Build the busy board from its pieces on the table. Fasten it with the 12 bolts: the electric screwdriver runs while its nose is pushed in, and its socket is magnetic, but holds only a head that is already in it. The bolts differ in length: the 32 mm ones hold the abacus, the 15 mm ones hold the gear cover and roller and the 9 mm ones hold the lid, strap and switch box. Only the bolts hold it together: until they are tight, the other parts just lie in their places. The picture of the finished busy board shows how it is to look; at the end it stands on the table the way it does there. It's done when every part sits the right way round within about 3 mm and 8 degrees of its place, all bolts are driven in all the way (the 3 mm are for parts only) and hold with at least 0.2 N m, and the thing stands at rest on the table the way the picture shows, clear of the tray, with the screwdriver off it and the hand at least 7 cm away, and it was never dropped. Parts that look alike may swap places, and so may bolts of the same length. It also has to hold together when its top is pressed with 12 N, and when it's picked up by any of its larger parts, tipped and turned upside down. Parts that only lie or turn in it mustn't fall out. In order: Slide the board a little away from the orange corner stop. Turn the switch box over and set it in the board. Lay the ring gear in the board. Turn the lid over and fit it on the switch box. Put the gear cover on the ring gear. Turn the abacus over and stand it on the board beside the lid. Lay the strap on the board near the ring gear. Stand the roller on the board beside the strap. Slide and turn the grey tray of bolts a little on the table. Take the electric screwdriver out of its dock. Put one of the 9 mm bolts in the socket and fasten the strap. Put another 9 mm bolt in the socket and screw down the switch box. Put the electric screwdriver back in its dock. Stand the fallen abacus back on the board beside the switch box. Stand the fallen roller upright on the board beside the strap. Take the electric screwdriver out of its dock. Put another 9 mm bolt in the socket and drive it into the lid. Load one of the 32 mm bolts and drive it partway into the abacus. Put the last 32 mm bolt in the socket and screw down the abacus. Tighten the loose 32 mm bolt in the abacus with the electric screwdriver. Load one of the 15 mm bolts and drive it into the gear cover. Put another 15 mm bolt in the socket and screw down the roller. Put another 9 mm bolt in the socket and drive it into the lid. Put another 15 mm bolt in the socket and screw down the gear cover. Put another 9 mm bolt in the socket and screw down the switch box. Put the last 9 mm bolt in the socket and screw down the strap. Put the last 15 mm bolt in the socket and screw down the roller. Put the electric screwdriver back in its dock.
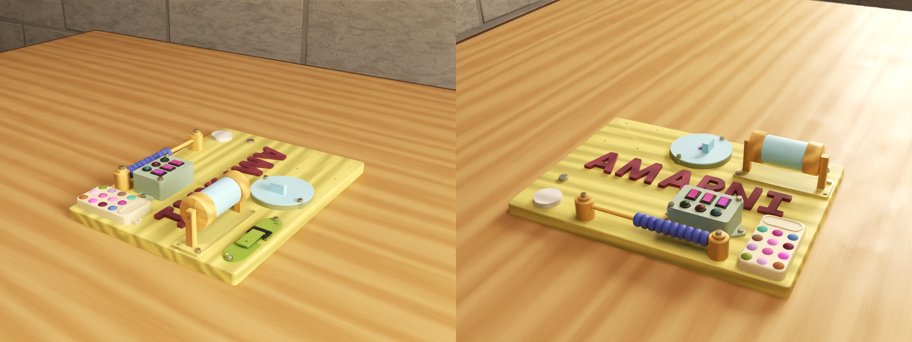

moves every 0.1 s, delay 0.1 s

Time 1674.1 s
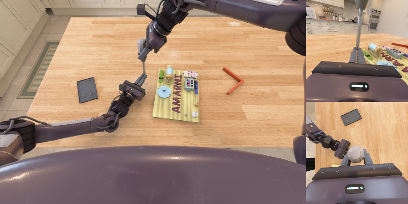C562 R490609364442582499500501600034e583540311 L493641365550500587587501450003e405601274 E500562

R501505498
R501506498
R501507497
R501507497
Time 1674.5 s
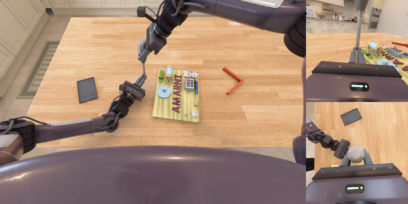C562 R490610364442581499500501600034e583541311 L493642365550501587587501450003e404601274 E500562

R501505497
R501500498
R501497498
R501497498
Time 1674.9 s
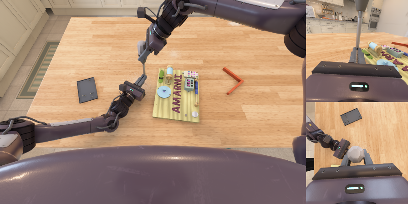C562 R490610364442581499500501600034e584541311 L493642365550501587587501450003e404601274 E500562

R501497498
hold
hold
hold
hold
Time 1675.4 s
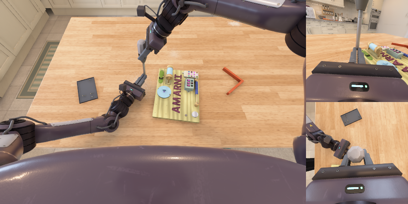C562 R490609364442581500500500600034e584541311 L493642365550500587587501450003e405601274 E500562

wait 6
L500499499500500500514
L500499499500500500513
hold
hold
hold
hold
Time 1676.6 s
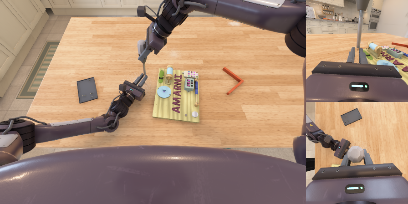C562 R491609364442582499500501600034e583541311 L493642365550500587587501450017e404601274 E500562

R500498499
hold
hold
hold
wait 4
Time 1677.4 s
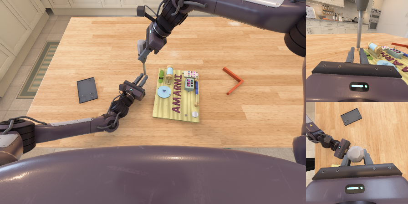C562 R490609364442582499500501600034e583541311 L493642365550500587587501450016e404601274 E500562

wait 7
R500496499
R500493499
R501488498
R501486497
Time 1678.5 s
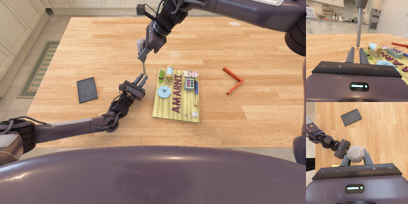C562 R490608364442582499500501600034e583540311 L493642365550500587587501450016e404601274 E500562

R501487498e497492500
R501491499
hold
hold
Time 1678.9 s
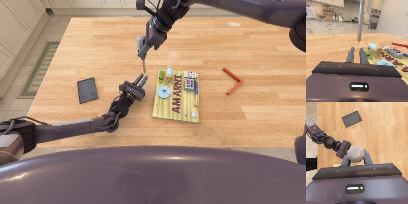C562 R490604364442582499500501600034e583538311 L493642365550500587587501450016e405601274 E500562

hold
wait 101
R502498498
R508499497
R516499496
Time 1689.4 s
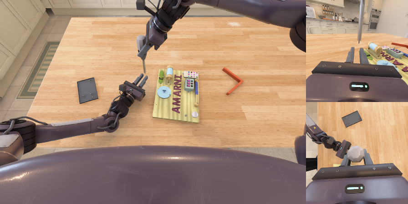C562 R491604364442582499500501600034e584538311 L493642365550500587587501450016e405601274 E500562

R527500494500500501500
R536501492
R543502490
R546503489e530499482
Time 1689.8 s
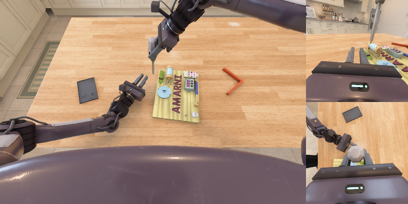C562 R503605362442581499500501600034e593539307 L493642365550500587587501450016e405601274 E500562

R547503489
R546503490
R545502491
R546503491
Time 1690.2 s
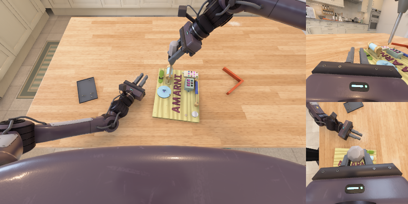C562 R524606358442581499500501600034e607539298 L493641365550500587587501450016e404601275 E500562

R545503491500499501500
R545503492e518499481
R542505492
R536508492
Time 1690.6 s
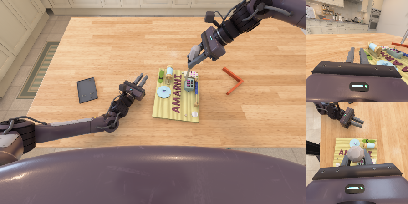C562 R544609355441580499499501600034e617540288 L493642366550500587587501450016e404601275 E500562

R525513494
R515514497
R507514498
R502512499
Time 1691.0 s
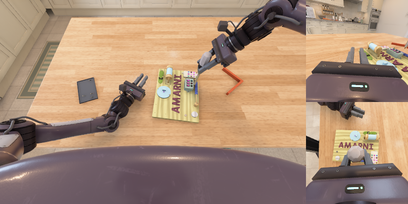C562 R554615353441580499499501600034e621542284 L493642366550500587587501450016e404601275 E500562

R499507498
R499503498
R499500498
hold
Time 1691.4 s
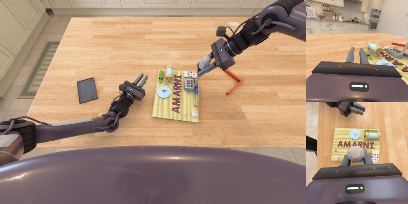C562 R554619353441581499499501600034e621544284 L493642366550500587587501450016e404601275 E500562

hold
hold
hold
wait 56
R498500498
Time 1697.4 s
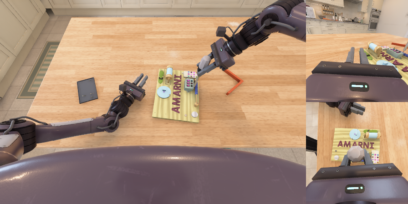C562 R554619353441581499499501600034e621544284 L493642366550500587587501450016e404601275 E500562

R497501498
R498501498
R499501499
hold
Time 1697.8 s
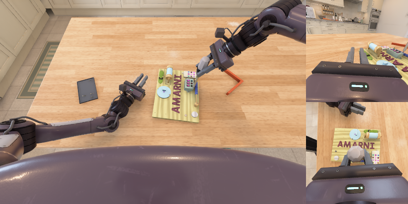C562 R553620352441581499499501600034e621544284 L493642366550500587587501450016e404601275 E500562

R499500498
R499501498
R500501499
R500500499
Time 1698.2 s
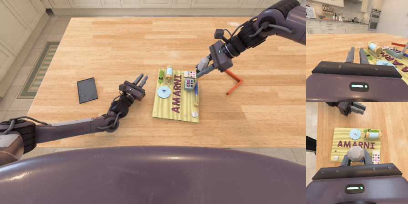C562 R553621352441581499499501600034e621544284 L493642366550500587587501450016e404601275 E500562

hold
hold
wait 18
L503500495499501501500
R499500498 L507501490497502503503
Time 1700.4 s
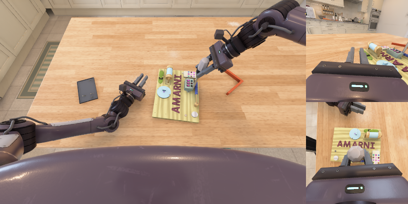C562 R553621352441581499499501600034e621545284 L493642366550500587587501450016e404601275 E500562

R500503498 L512502482494503506500
R501505498 L518503475491505508500
R501507497 L523504468488507510500e490488505
R501507498 L525505464487508511493
